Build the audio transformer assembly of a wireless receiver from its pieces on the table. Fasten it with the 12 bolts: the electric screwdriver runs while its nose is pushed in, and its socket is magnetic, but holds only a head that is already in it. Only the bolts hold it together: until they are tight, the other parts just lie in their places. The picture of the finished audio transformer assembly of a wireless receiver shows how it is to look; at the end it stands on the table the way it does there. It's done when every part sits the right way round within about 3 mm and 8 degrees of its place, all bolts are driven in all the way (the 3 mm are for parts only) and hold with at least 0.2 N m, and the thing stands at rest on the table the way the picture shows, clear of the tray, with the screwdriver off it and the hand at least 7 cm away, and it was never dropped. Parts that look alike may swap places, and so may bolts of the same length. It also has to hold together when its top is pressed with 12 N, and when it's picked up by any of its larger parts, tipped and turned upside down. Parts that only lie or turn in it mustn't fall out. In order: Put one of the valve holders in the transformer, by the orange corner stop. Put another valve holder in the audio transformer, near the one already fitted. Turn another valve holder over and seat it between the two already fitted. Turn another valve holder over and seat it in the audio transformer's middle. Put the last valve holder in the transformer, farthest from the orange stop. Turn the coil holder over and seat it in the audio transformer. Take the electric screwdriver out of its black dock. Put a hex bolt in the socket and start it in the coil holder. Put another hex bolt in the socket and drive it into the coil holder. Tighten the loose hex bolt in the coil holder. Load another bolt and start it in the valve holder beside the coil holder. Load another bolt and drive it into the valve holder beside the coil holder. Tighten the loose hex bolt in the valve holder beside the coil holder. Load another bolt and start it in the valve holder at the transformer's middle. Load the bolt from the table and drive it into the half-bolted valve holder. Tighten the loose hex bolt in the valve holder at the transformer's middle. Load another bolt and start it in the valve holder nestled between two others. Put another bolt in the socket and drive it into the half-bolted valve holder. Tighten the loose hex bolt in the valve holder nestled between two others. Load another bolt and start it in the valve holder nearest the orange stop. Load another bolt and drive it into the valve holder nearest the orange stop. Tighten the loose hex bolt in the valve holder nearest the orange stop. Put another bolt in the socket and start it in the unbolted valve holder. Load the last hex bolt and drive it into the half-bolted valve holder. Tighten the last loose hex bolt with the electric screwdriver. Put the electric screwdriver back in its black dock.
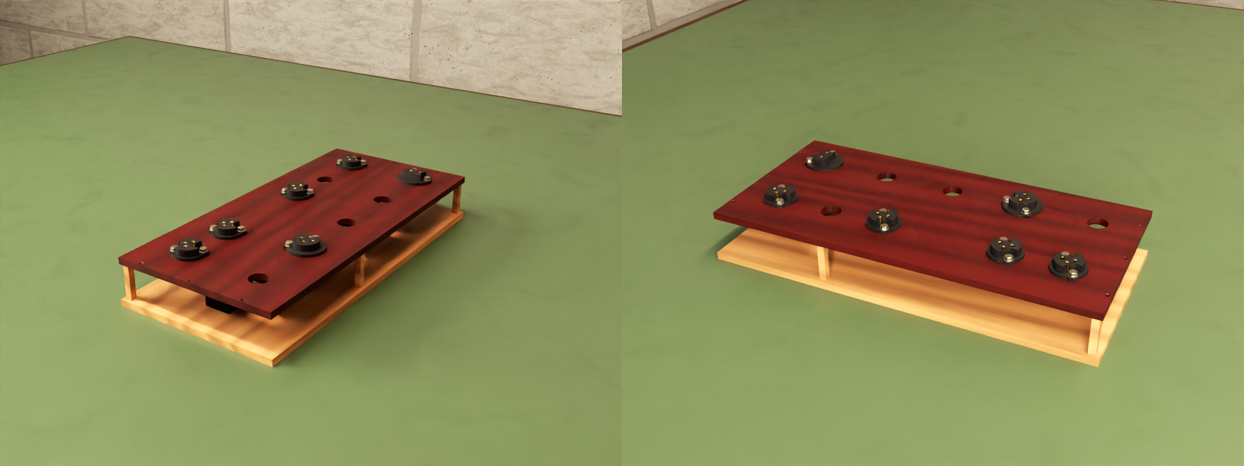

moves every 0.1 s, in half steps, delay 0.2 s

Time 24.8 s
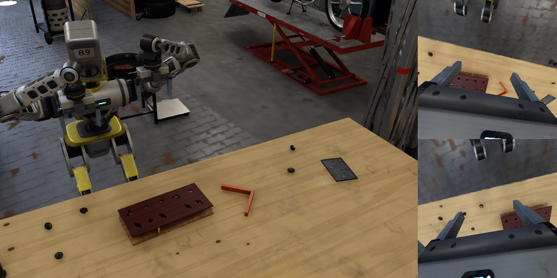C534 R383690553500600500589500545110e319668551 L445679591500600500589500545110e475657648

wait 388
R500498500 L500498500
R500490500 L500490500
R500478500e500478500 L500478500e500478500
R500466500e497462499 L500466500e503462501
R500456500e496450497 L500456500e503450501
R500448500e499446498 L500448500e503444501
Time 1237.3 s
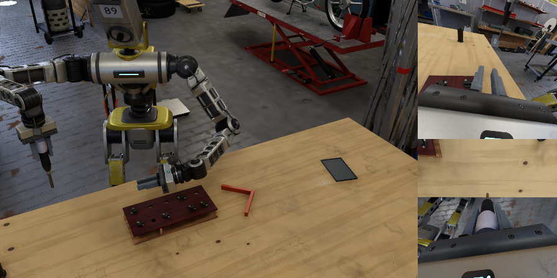C534 R362698518501600499425500433034e306650570 L437728520404519479479500598017e517715596

R496498502 L495500498500502500500 B524502572
R489498505500502500500 L489498496 B522501566
R483496506500504500500 L485498496500504500500 B520501559
R477496507500506500500 L481500494500506500500 B517501552
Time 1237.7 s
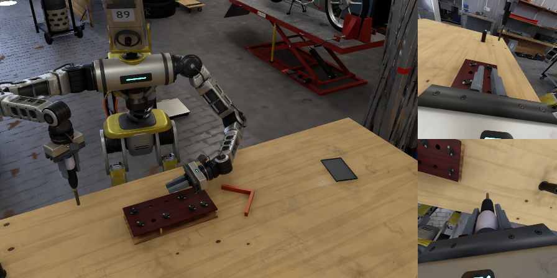C534 R391698497501600499442500418034e325650535 L463728516411519458458500591017e525715609

R474498506500506500500 L479500490500506500500 B514501543
R470498508500506500500 L477500489500506500500 B511500534
R465498506500508500500 L471500488500508500500 B508500524
R461498506500510500500 L470500486500510500500 B505500513
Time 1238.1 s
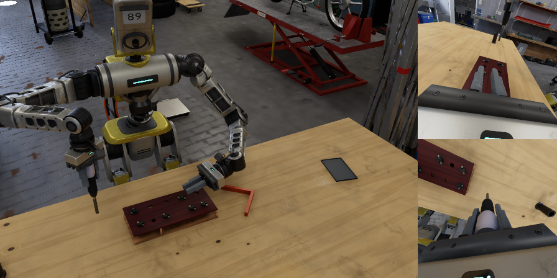C534 R407698488501600500451500413034e339651515 L477728515416519449448499585017e526715615

R461498506499510498500 L470498486500510500500
R463498507499508498500 L470498486500508500500
R474498506500506500500 L479498490500506500500
R488498504 L491500496
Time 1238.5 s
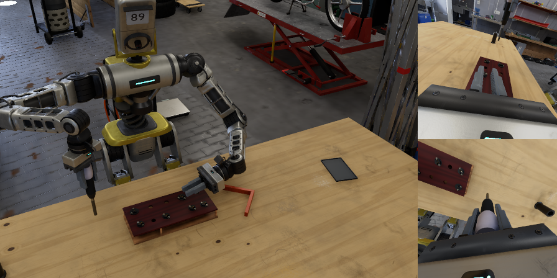C534 R404698487502600499448500414034e338652514 L475728512414519452451499587017e525716611

hold
R498498501 L497500499
hold
hold
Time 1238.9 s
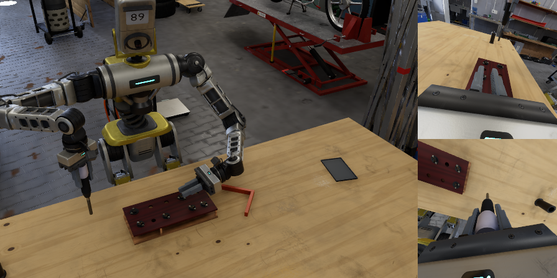C534 R401698488501600499447500415034e334653516 L473728511413519454453499588017e524716608

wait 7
R497498499 L502498504
R488498495 L509494509
R475496486 L521488519
R460494473 L534482532
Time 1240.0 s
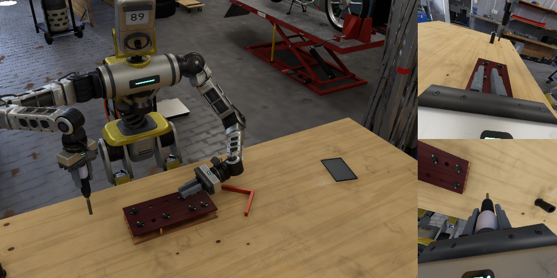C534 R401698488501600499447500415034e334653516 L472728511413519454453499588017e524716608

R444494465 L547476546
R427492461 L561470559
R415490455 L569468566
R410490449 L570470568
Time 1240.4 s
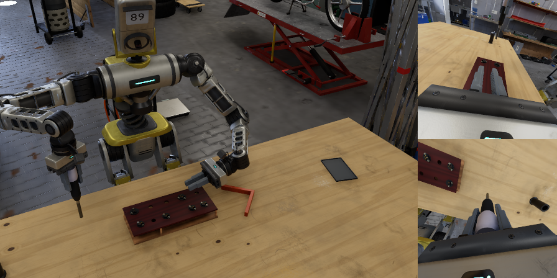C534 R392697482501600500447500415034e331654519 L480724517413519454453499588017e529713615

R409492447 L565472563
R409492447 L558476554
R407490448 L547480541
R407490448 L533486526
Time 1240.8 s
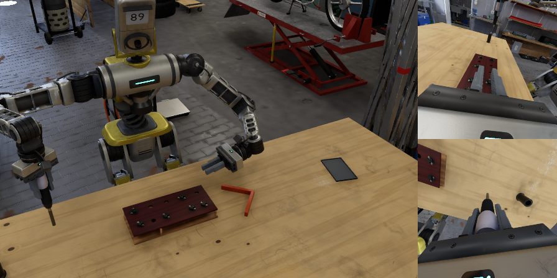C534 R373696472502600500447501415034e325655525 L494718532414519454453499588017e536707629

R409492447 L519492515
R412496450 L508496507
R421498455
R430504459e514490484
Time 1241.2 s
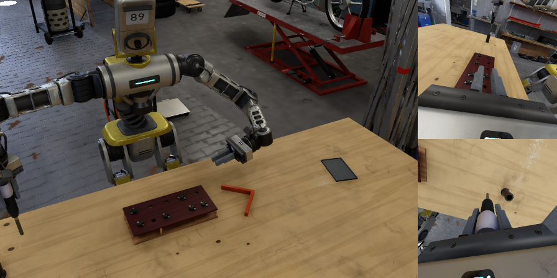C534 R353694460502600500447501415034e325655525 L502715538413519454453499588017e538703635

R443510466
R458514474
R474514484
R489514492
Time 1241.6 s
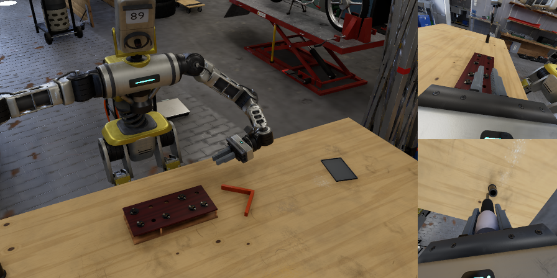C534 R337696452502600500447501415034e328654522 L502715539413519454453499588017e538703635

R496512497
hold
hold
hold
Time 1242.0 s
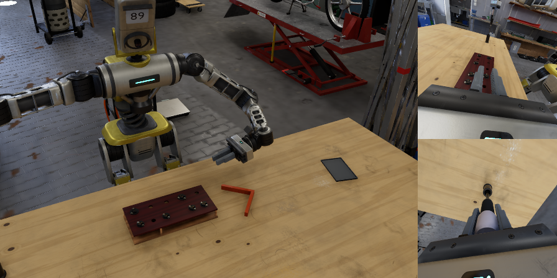C534 R334699449501600499447500415034e329655521 L502714539413519454453499588017e538702635

hold
hold
hold
hold
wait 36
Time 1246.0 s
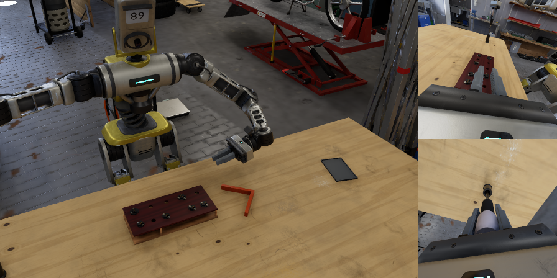C534 R334699449501600499447500415034e329655521 L502714539413519454453499588017e538702635

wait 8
R499502503
R499506503
R496518502
R496534502
R498546501499500498500
R502552499
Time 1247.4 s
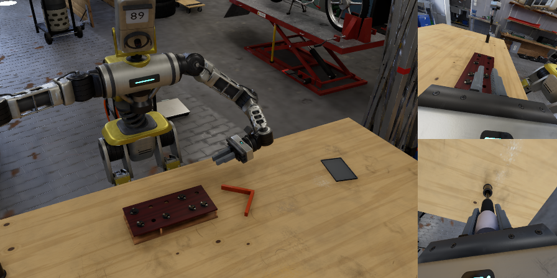C534 R333701449501600499447500415034e328655521 L502714539413519454453499588017e538702635

R502556499
R502556499
R500552500
R498544501
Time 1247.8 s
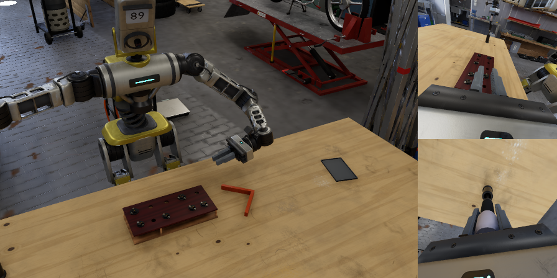C534 R334713449502600499447500415034e328658522 L502714539413519454453499588017e538702635

R497532499
R497520499
R500510500
R501504502
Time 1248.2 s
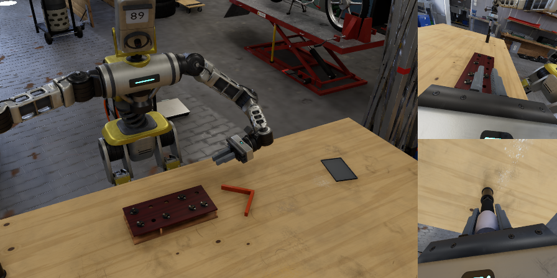C534 R333723449502600499447500415034e328660521 L502715539413519454453499588017e538702635

hold
hold
hold
hold
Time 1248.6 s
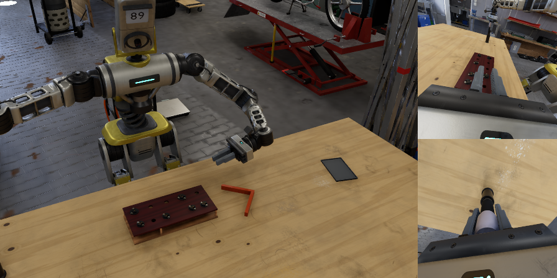C534 R333725449502600499447501415034e329661521 L502715539413519454453499588017e538702635

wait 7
R498500501500500500526
hold
hold
hold
hold
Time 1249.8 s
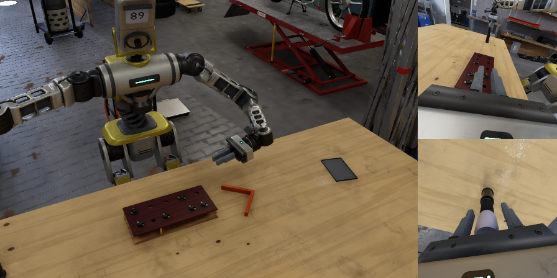C534 R333725449502600499447501415060e329661521 L502715539413519454453499588017e538702635

R500496500
R498490501
R501476502
R502462504
R501446502
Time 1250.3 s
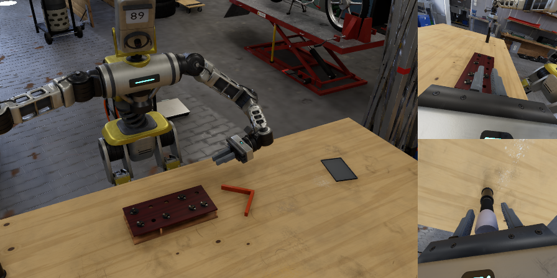C534 R333724449502600499447501415060e329660521 L502715539413519454453499588017e538702635

R497430504
R501424502
R502428499
R501442497
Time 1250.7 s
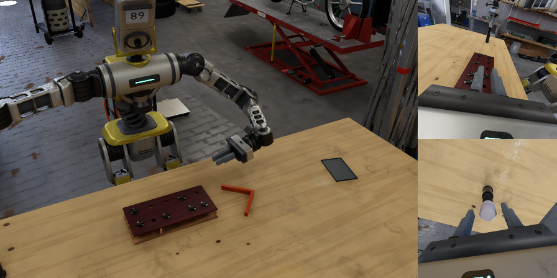C534 R333711450502600499447500415060e328658522 L502715539413519454453499588017e538702635

R498460501
R499478503
hold
R500498500
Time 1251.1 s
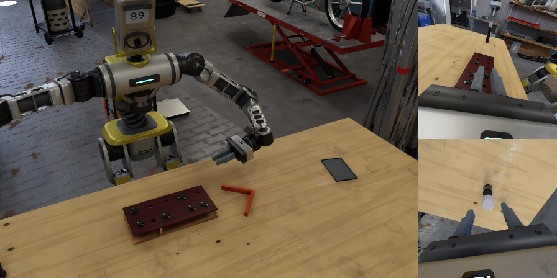C534 R333700449502600499447501415060e329656521 L502715539413519454453499588017e538703635

hold
hold
hold
hold
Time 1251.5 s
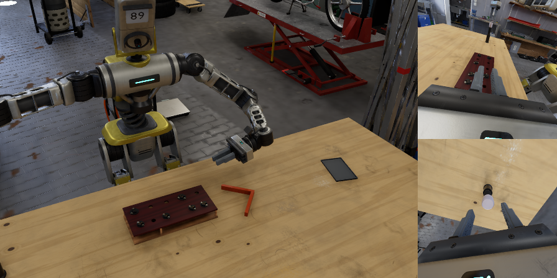C534 R334699449502600499447501415060e329655521 L502715539413519454453499588017e538703635

hold
hold
hold
hold
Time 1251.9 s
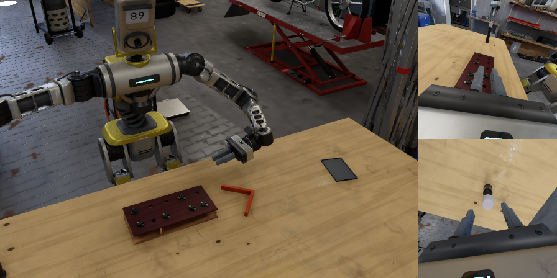C534 R334700449502600499447501415060e329655521 L502715539413519454453499588017e538703635

hold
hold
hold
hold
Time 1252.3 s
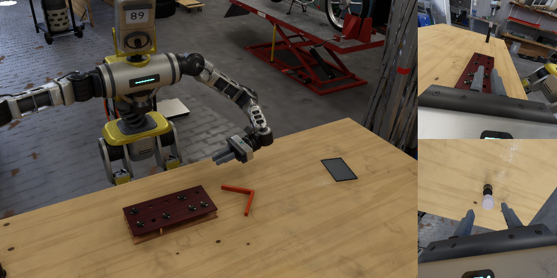C534 R334700449502600499447501415060e329655521 L502715539413519454453499588017e538703635

done
